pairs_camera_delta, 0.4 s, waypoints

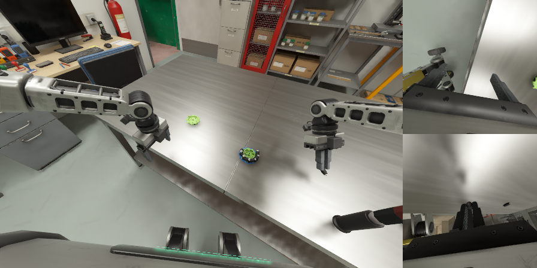R 443 117 489, 12 98 16, 98 -14 13, 13. L -167 54 528, 0 64 77, 48 -67 56, 100. Base. Head 5 50. Camera 510, 0 -64 -77

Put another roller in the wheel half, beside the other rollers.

R: position x=-65 y=-32 z=+14 rotation rx=+11.2 ry=-22.5 rz=-18.4 grip=-6 | L: position x=+0 y=+0 z=+0 rotation rx=+0.0 ry=-0.1 rz=-0.1 | base forward=+0 left=+0 turn_left=+0.0
